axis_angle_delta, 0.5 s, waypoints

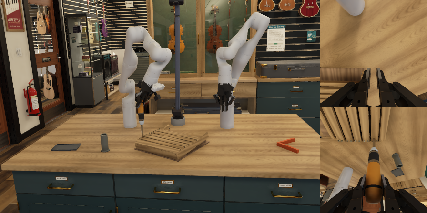R 441 -164 258, -26 -43 -86, 87 -50 -1, 31. L 296 294 195, 0 -1 -100, 50 87 -1, 14. Camera 2002 176 633, -96 -14 -24, -14 99 -4

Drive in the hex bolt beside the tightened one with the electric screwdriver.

right position: -0.1 -0.1 -0.4; rotation: -0.16 0.99 0.00 0.7; gripper: 2.2
left position: 0.0 0.0 0.0
